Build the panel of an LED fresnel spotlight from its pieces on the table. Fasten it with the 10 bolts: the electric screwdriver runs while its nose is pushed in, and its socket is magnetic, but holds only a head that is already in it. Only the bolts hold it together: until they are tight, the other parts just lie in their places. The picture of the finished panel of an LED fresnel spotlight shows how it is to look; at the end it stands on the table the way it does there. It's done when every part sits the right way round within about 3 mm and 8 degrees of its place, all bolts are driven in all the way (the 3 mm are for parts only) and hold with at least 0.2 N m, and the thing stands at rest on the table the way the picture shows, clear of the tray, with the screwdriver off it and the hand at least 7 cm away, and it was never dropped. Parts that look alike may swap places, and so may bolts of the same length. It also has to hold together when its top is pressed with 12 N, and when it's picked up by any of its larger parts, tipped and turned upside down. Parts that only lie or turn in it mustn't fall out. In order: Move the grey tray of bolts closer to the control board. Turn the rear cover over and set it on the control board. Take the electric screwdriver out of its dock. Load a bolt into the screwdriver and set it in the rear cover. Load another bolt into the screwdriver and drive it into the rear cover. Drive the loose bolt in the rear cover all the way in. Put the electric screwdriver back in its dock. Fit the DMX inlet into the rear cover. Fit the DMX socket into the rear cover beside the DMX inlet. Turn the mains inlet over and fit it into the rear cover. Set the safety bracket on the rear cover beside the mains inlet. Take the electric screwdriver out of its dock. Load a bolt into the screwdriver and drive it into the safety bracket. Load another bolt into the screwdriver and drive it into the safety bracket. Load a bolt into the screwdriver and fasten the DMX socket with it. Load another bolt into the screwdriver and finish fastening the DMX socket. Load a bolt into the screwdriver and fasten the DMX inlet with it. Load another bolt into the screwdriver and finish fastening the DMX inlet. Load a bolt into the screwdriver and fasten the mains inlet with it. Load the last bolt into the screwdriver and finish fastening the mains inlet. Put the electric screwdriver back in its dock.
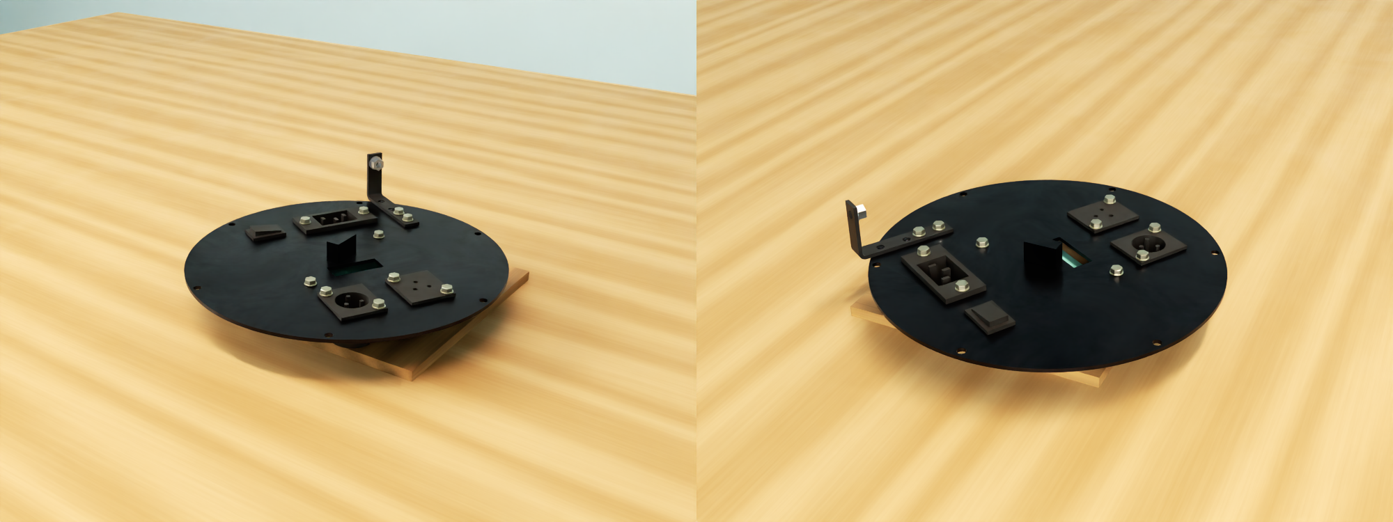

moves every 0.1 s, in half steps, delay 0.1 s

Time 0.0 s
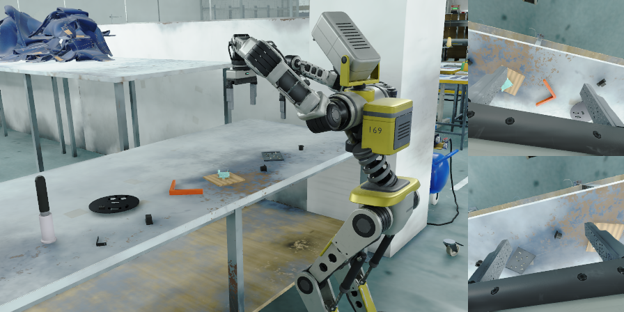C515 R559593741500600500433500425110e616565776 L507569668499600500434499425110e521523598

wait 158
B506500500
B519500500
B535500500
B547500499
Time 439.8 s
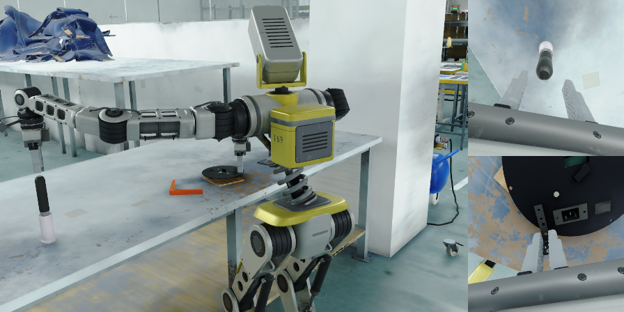C515 R504648727500600499499501600009e575601717 L350600597500600500469500595052e416563575

R500510500
R500510500
R500510498500500498500
R500510500
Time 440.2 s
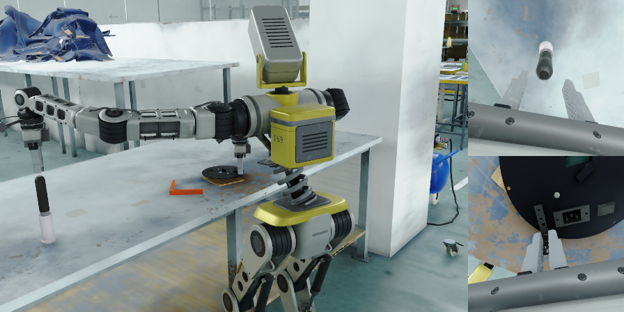C515 R504651727501600499499501600009e575602717 L350600597500600500469500595052e416563575

R502508500
hold
R502502500
hold
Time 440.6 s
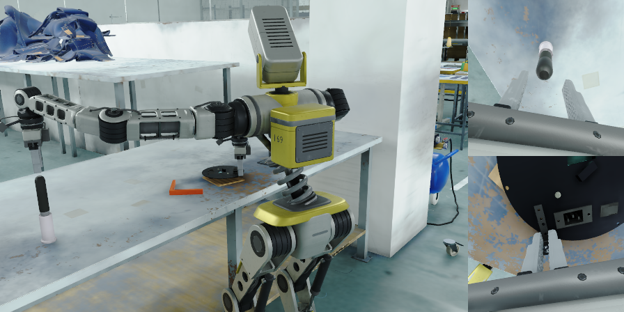C515 R504652727501600499499501600009e575602716 L350600597500600500469500595052e416563575

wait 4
R500500500500500500515
R500500500500500500504
hold
R500492500
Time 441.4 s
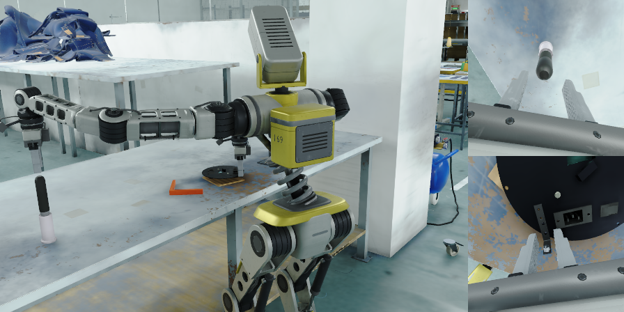C515 R504652727501600499499501600015e575602716 L350600597500600500469500595052e416563575

R500480500
R500466500
R498460500
R498466500
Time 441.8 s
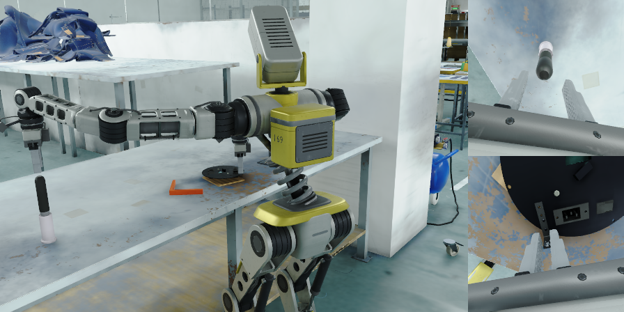C515 R504647727501600500499500600013e575600718 L350600597500600500469500595052e416563575

R500478500
R500488502
hold
hold
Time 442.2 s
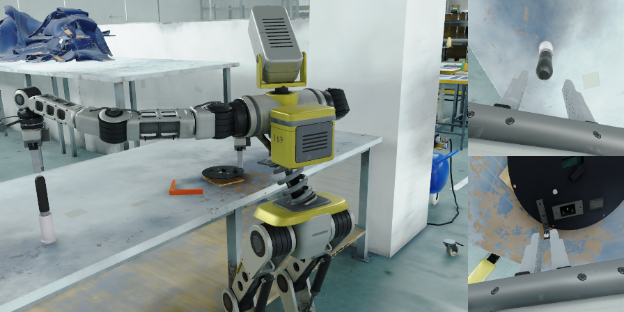C515 R504642727501600500499500600013e574598718 L350600597500600500469500595052e416563575

hold
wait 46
L500504500
L502512498
L502526498
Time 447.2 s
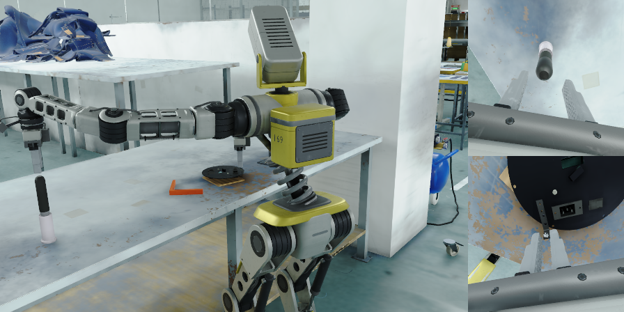C515 R504642727501600499499501600013e574598718 L350602597500600500469500595052e416564574

L504540500
L504556502
L502570500
L500574500
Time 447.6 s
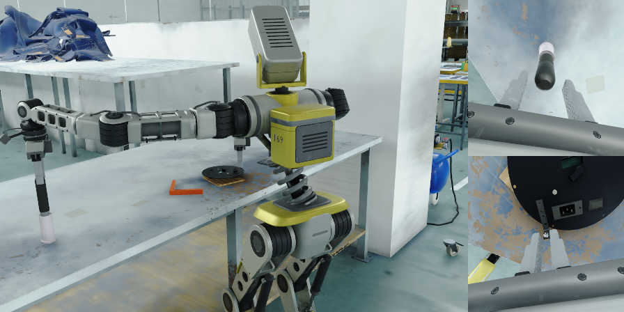C515 R504642727501600499499501600013e574598718 L350613597500600500469500595052e417566571

L500566500
L500552500
L500536500
L500522500
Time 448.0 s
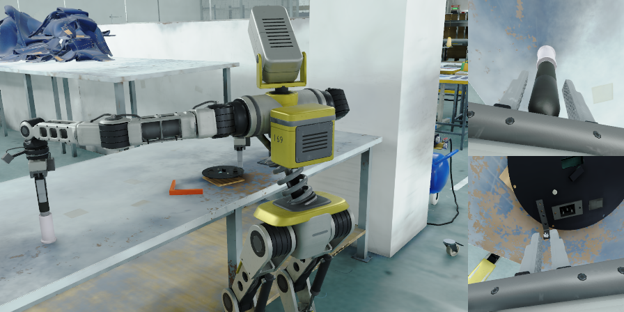C515 R504642727501600499499501600013e574598718 L350625597500600500469500595052e417568570

L500510500
L500504500
L500502500500500500460
L500502500500500500460
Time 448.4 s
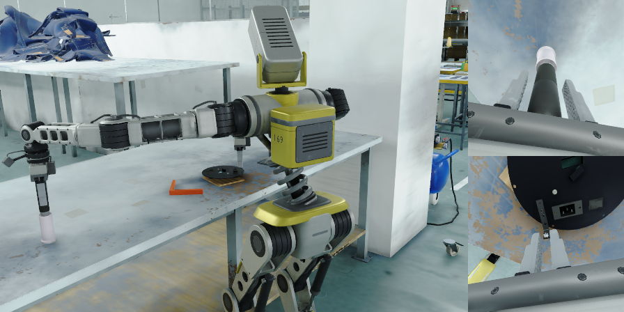C515 R504642727501600499499501600013e574598718 L350626597500600500469500595042e417568570

L500502498500500500460
L500502500500500500490
L500502500500500500490
L500502500500500500490
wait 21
R500498500
R502494502 L500494498
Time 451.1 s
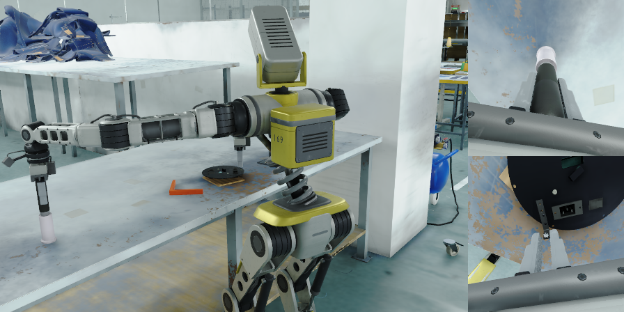C515 R504642727501600499499501600013e574598718 L350626597499600500469499595030e417568570

R503488508 L500484498
R508480519500502500500 L500466498
R511474529 L500450500
R514472536 L500440500
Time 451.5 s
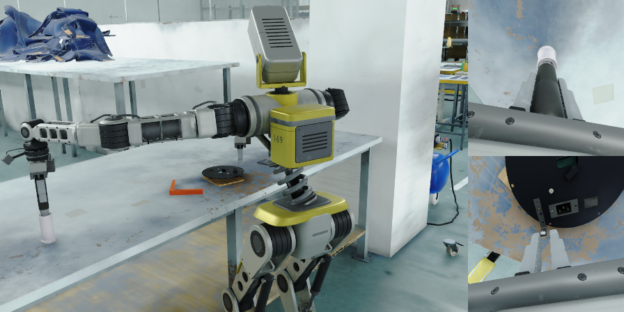C515 R505639730501600499500501600013e575596719 L350622596500600500469500595030e418567570

R516476534502502500500 L502436502
R513482530 L502436502
R507488523 L502436504
L509434511500504500500
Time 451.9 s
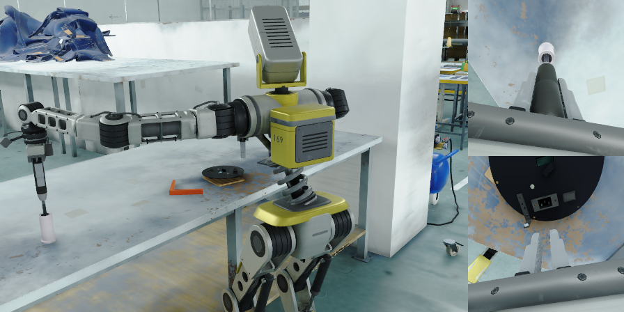C515 R508634737501600500501500600013e576593721 L351608597500600500469499595030e417565572

L520432520500510500500
R500500500 L534434538500516500500
L542438551500520500500
L544448556500522500500
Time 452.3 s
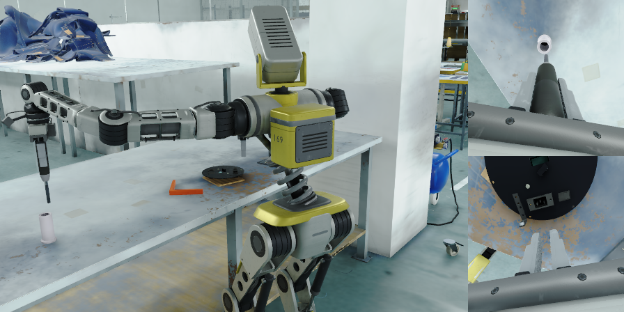C515 R508634738501600500501500600013e576593721 L356594603499600500477499597030e417563573

L542458553500522500500e499488508
L544466556500522500500e499480506
L549470564500526498500
L556478573500528498500e498482514
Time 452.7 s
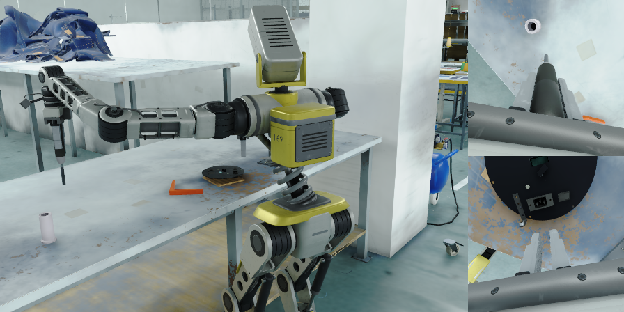C515 R508634738501600500501500600013e576592721 L365585615499600500494500600030e416560574

Re500508500 L557492577500530500500
L560504576500530500500e498494516
L560520576500530500500
L556530573502528500500
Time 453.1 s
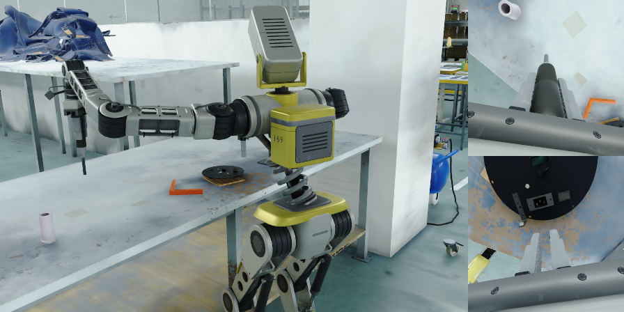C515 R508634738501600500501500600013e576593721 L376584630499600500514500599030e416559577

L551538564500526498500
L540536553500522498500
L528526538502514500500
L518516522502508500500
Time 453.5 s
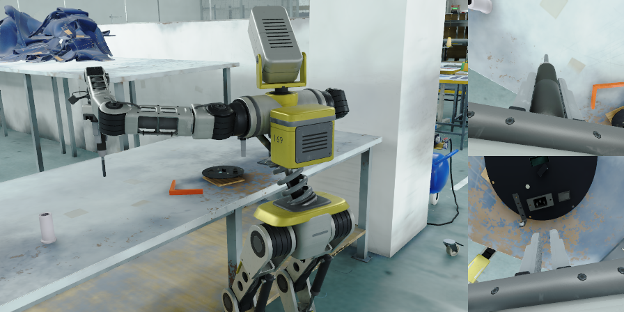C515 R508634738501600500501500600013e576593721 L387592644500600500533500594030e415559581

L507506509500504500500
L502500502
hold
hold
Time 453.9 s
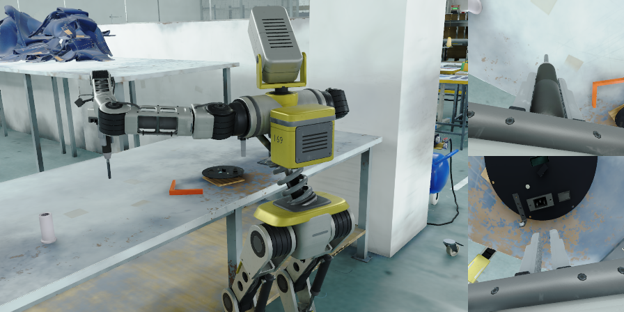C515 R508634738501600500501500600013e576593721 L390594647500600500537500593030e414560582

hold
B500500498
R506500503 L501498506500502500500 B500500493
R514500504500502502500 L504498517500504500500 B500500486
R523500507500506502500 L509498527500506500500 B500500477
R529500508500508500500 L510498535500506500500 B500500468
